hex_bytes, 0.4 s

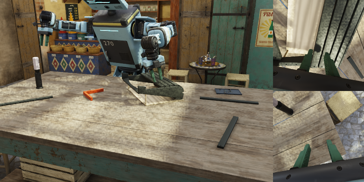R -691 244 1845, -14 96 -22, -86 0 52, 44. L 113 371 1328, 23 97 9, 91 -24 32, 31. Base. Camera 498, 0 32 95, 100 1 0

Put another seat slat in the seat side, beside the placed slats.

80080080080080080098782985264B95C9DD826987800800800
